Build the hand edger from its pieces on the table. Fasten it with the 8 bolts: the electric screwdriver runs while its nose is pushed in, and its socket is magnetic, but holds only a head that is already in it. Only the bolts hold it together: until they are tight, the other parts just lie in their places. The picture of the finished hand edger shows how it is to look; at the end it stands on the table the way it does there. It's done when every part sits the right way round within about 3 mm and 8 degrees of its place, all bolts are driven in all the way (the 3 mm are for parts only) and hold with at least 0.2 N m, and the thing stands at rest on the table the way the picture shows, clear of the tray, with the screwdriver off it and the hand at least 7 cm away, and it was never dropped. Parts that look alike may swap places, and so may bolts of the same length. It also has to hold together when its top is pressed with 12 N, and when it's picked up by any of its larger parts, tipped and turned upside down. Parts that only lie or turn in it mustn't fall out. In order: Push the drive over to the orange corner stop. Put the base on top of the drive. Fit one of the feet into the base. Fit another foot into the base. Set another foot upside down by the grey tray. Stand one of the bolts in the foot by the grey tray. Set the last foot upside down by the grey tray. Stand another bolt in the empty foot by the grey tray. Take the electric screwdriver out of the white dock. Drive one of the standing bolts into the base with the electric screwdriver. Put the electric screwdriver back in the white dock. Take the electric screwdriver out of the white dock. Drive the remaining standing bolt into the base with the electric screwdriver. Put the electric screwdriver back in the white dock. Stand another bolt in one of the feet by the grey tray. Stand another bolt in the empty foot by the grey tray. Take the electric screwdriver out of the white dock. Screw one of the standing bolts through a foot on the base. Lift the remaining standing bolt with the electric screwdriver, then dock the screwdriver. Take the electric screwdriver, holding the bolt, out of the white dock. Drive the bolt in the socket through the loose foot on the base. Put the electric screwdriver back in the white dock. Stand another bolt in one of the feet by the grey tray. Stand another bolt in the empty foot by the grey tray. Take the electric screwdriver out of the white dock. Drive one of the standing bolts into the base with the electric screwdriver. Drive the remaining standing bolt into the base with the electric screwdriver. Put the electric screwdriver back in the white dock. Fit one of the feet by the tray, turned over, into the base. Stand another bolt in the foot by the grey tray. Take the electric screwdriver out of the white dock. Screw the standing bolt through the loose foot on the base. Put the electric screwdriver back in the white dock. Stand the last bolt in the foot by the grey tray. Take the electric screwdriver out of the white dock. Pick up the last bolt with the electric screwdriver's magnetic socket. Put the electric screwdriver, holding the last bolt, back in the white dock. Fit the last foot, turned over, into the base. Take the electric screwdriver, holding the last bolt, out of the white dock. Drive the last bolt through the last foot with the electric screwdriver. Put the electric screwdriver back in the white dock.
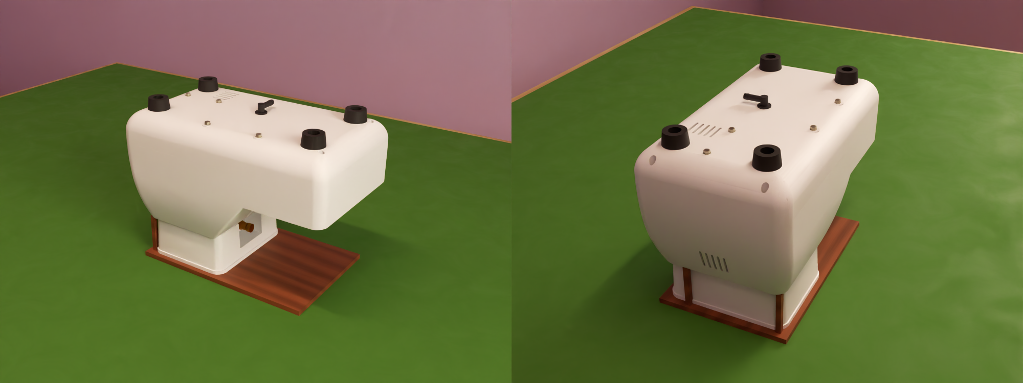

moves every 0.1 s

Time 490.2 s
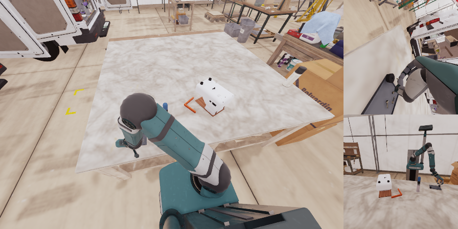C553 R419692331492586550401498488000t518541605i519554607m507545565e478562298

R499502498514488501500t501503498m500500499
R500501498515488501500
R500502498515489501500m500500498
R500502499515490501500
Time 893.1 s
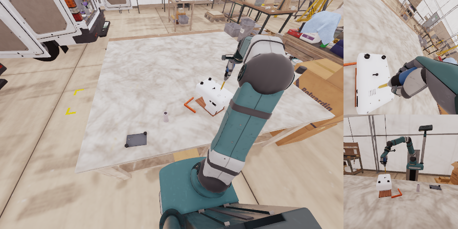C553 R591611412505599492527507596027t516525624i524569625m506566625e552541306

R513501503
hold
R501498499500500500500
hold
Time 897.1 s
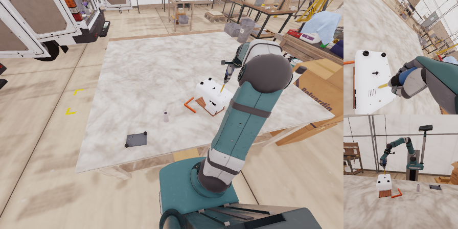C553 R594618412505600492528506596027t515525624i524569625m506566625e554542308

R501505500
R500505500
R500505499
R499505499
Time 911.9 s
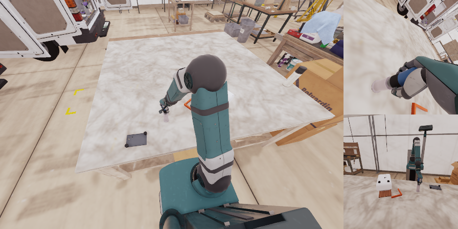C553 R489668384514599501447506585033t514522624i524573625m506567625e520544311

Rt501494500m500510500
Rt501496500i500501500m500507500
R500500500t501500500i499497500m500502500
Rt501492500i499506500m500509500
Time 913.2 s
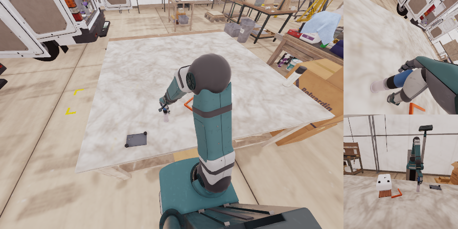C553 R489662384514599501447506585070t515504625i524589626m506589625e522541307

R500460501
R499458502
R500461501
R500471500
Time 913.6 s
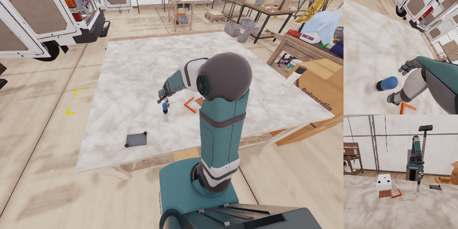C553 R489645385514599501447506585070t515504625i524589626m506589625e526536297

R500482500
R500492500
hold
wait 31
Rt500499500i499502500m500497499
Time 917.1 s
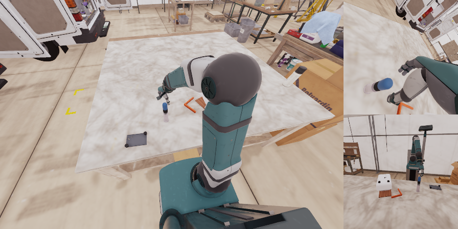C553 R489640385514599501447506585070t515504625i524589626m506589625e527535294

Rt500494500i497507500m499479493
Rt500489500i494512500m499463476
Rt500486498i494510499m500462462
Rt500489498i494508498m500477459
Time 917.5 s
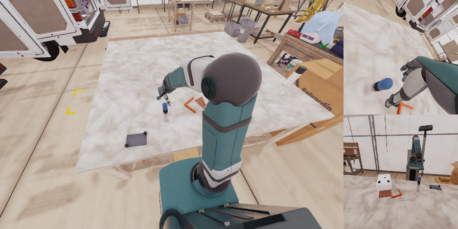C553 R489640385514599501447506585068t515494624i519602625m505553602e527535294

Ri498504498m501491477
Ri498505498m501498489
Rm500499495
hold
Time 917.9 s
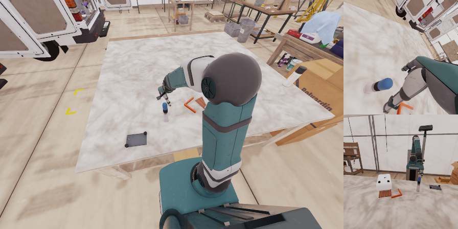C553 R489640385514599501447506585071t515487623i516602625m506544577e527535294

Ri500503499
Rt500503501i501500500
R495503497501496499500t500504501i500497501
R488508491503492498500t500508502i500491502m500500498
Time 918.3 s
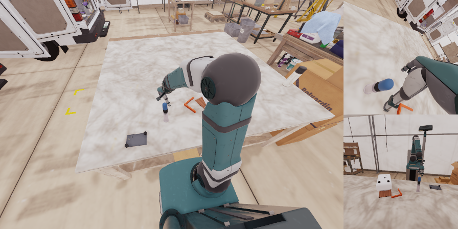C553 R487641384515599503444506583066t515491624i515600626m506543574e526535294

R478515484506487498500t500517504i500483503m500500497
R471520479508483497500t501525504i501475502m500500497
R467523475509481497500t501523502i501477500m500500497
R466524472510479497500t501519500i501482498m500500497
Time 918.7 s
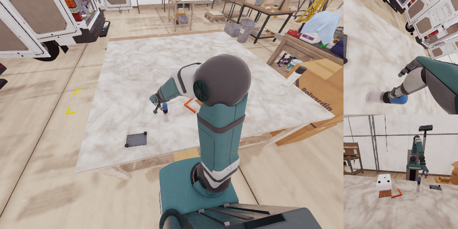C553 R475649375517597519425500566027t516516628i516573628m506543570e523536294

R465523471511479497500t499487498i499510498m500500499
R463521470511479497500t499486497i499507498m500500505
R463522469511479497500t499489497
R465523468511479498500t500499498i500496499
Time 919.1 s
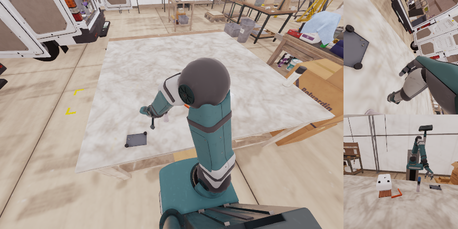C553 R462657366513592537410496542039t515506625i516578625m506543573e515538296

R466525467512480498500t500506499i500496500
R468526466512480499500t500511499i500496500
R470526464513480499500t500512500
R472525462513480499500t500503500i500495500
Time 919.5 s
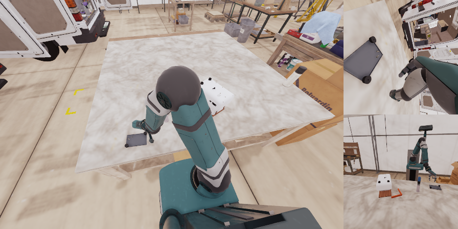C553 R447669351500581558401494509027t515517624i516574625m506543574e503544299

R473525461513480499500t501511498i501486497m500500498
R474525461513481500500t501521496i502477494m500500497
R475526460513481501500t500501500i499505500m500500499
R476527460513481501500t499495502m500500502
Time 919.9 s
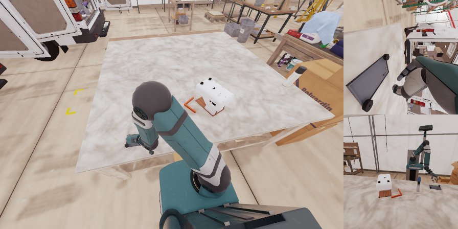C553 R436680335482568571402496479012t516527623i516564623m506543572e488553299

R476526462513482501500
R477524466513484501500i500505501
R481519472510487502500
R485513479507491502500
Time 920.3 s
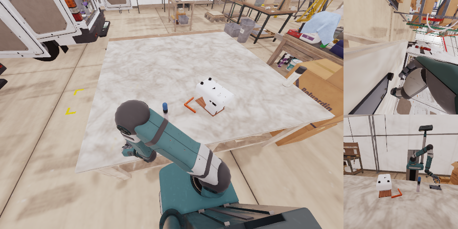C553 R427688323465555576409499459023t515521625i515573625m506543574e473567297

R492507487504494501500
R497503494
hold
R500500500500500500500
hold
R500500500
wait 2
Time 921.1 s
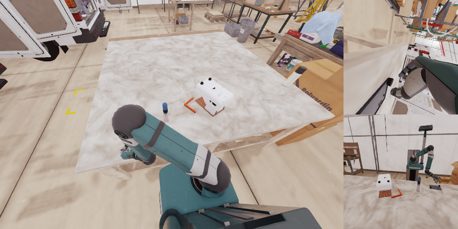C553 R425689321462553576410500455023t515521625i516573625m506543574e470570295

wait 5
R499501500
R494505502
R491509505
R490511508500501500500
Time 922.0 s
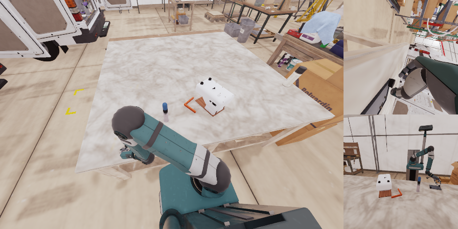C553 R422692322463553576410500456023t515521625i516573625m506543574e469572296

R492511510
R494508509500501500500
R497506506500501500500
hold
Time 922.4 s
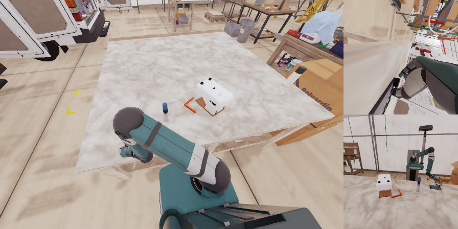C553 R420696325464553577410500457023t515521625i516573625m506543574e468576298

hold
R500500500
hold
Rt500507499i499497500
Ri499496500
Ri500495500
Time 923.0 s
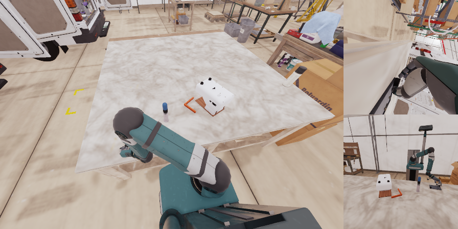C553 R420696325464553577410500457016t515526624i515571625m506543574e468576298

Rt500502500i500495500
Rt501502500m500500499
Rt501504499i501496499m500500497
Rt501505499i501496499m500500497
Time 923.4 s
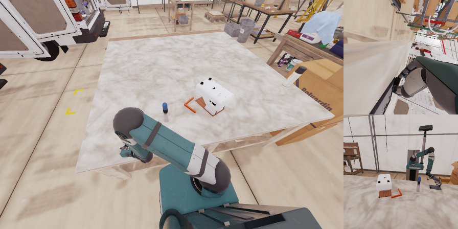C553 R420696325464553577410500457012t515528624i515567625m506543573e468576298

Rm500500497
Rm500500497
Ri500497499m500500497
Rm500500497
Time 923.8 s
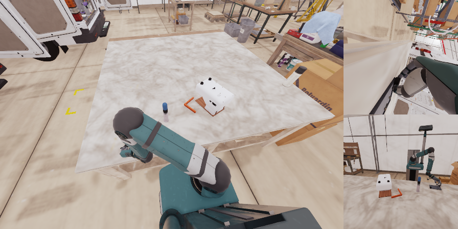C553 R420696325464553577410500457011t516529624i516566625m506543569e468576298

hold
Rm500501498
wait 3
R500498500
R500494500498501499500
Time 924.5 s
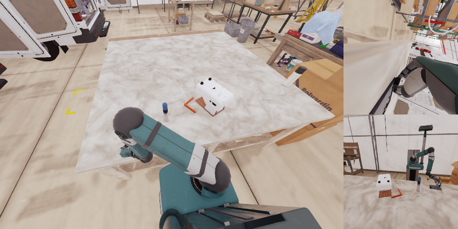C553 R420696325464553577410500457011t516529624i516566625m506544566e468576298

R499490500496502498500
R497489501490504497500
R495490501485507495500
R493491501481509494500
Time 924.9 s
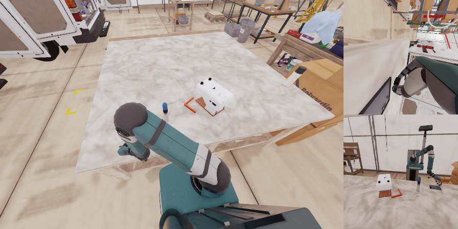C553 R419692326471565571407499463011t516529624i516566625m506544566e472568296

R492491501479512494500
R493492501478514495500
R494494501479516497500
R494495501480517498500
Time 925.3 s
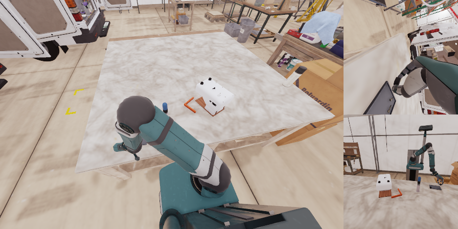C553 R417690325489585551401497483011t516529624i516566625m506544566e478561295

R493496501481517499500
R494497501481518499500i500497500
R495498502482519499500
R494498502483519501500
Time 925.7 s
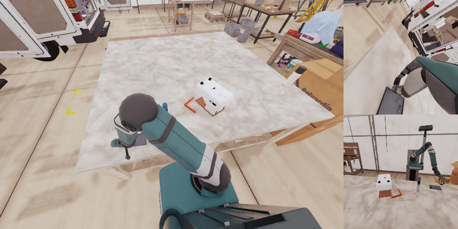C553 R415689325501597526401498512011t516529624i515566625m506544566e479559295

R494499502484520503500t500504499
R496499502485520505500i500496499
R497499502486520507500
R498499502487520508500
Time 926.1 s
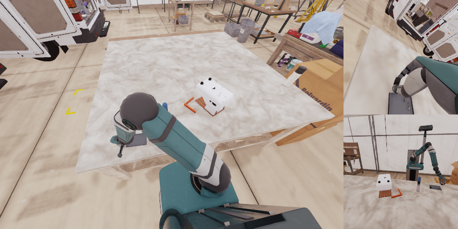C553 R413689325499600506407497538011t516530624i515566625m506544566e479560296

R499500501487520509500i501496499
R499501500486520509500
R499501500486520509500
R498500501487520511500
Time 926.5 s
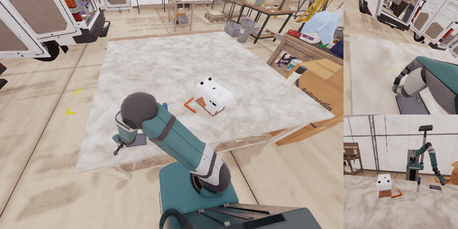C553 R411689324483597486426497567011t516530624i516566625m506544566e479560297

R499500500488519512500
R499501499488518514500
R499503499489517516500
R499503499490516518500
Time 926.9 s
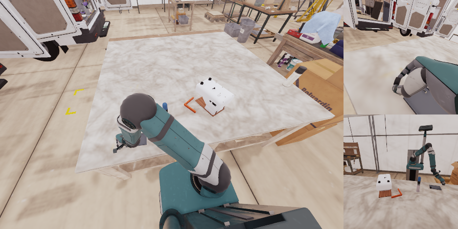C553 R410689324458588477448498585011t515530624i516566625m506544566e477563299

R499504498490515519500
R498506498490513520500
R497508499491512521500
R497510499492510521500
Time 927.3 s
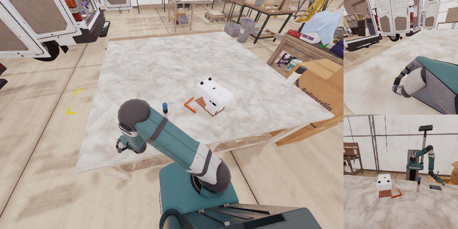C553 R408690323433571476465499594011t515530624i516566625m506544566e472572301

R498511498493508520500
R499510498495505516500
R500507499497503511500
R500504500
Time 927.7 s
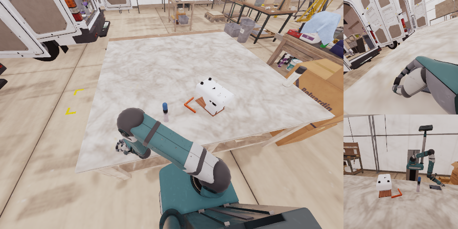C553 R407694322415547478475500597011t515530624i516566625m506544566e466584303

R501501500499501502500
R501500500
R500500500500500500500
hold
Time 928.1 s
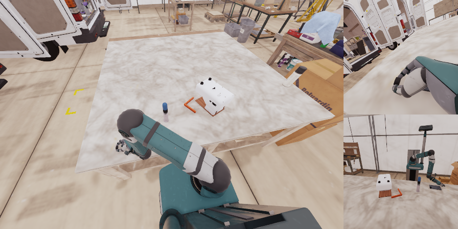C553 R406694322414545478476500597011t515530624i516566625m506544566e466585303

R500502500
R500506500
R500507500
R501505501
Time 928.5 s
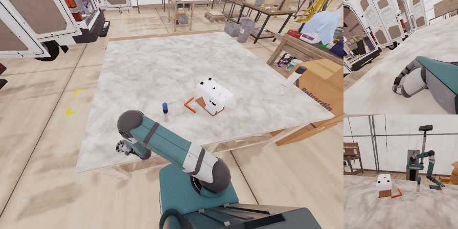C553 R406696322414546478476500597011t515530624i516566625m506544566e465587304

R503503501
R503502501
R503502501
R503502501500500500500
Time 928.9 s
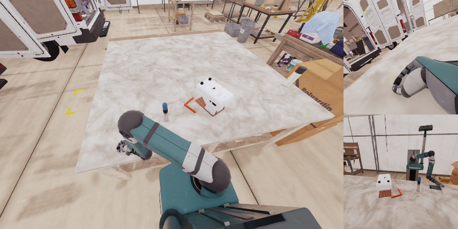C553 R408697323414546479476500597010t516530624i516566625m506544566e465588304

R503502501
R502501501500500500500
R501501501
hold
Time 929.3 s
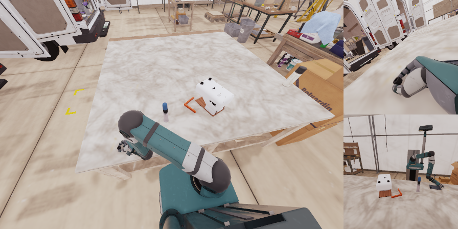C553 R408698323413546479477500597010t516530624i516565625m506544566e465588305

hold
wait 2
Rt500503500
Ri500498500
Rt500502500i500499500
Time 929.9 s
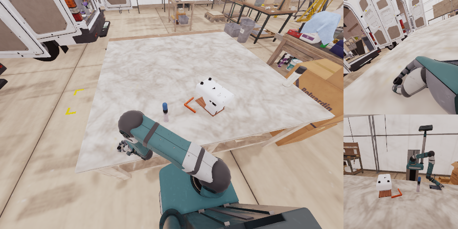C553 R408698323414546479477500597010t516530624i516566625m506544566e465589305

Rt500500499i500499500
Rt500498500i500501500
Ri500502500
Rt500499500
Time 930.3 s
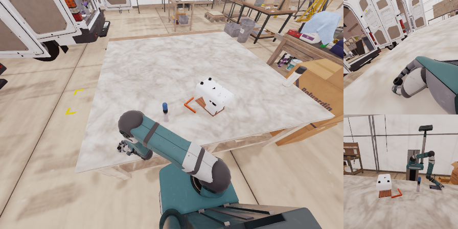C553 R408698323414546479477500597012t516528624i516567625m506544566e465589305

hold
Rt500494500i500504500m500500503
Rt500493500i500505500m500499505
Rm500500506
